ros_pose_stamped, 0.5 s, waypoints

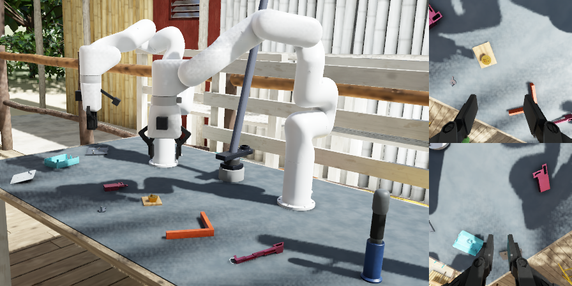R 379 -379 212, 0 0 -100, 72 69 0, 23. L 403 52 183, -1 1 -100, -62 79 2, 73. Camera 1287 1016 518, -74 -64 -22, -66 75 4
right_pose: {position: {x: 0.3795, y: -0.3787, z: 0.2116}, orientation: {x: -0.394, y: -0.919, z: 0.000, w: 0.001}}
right_gripper: {position: 0.0226}
left_pose: {position: {x: 0.4030, y: 0.0515, z: 0.1833}, orientation: {x: 0.325, y: -0.946, z: -0.007, w: 0.003}}
left_gripper: {position: 0.0730}

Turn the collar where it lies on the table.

right_pose: {position: {x: 0.3941, y: -0.5257, z: 0.1405}, orientation: {x: -0.622, y: -0.783, z: 0.000, w: 0.000}}
left_pose: {position: {x: 0.3959, y: -0.0170, z: 0.0781}, orientation: {x: 0.475, y: -0.880, z: -0.001, w: 0.000}}
